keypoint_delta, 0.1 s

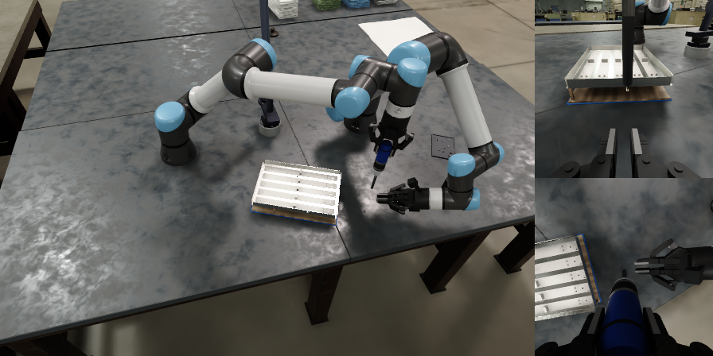R 374 781 828, -1 100 0, 92 1 -39, 38. L 424 1012 811, -92 31 25, 27 -1 96, 13. Camera 1076, 0 74 67, 100 0 0

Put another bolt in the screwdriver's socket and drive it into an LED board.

R478497522534500483466499513 L531494511502507494506511502
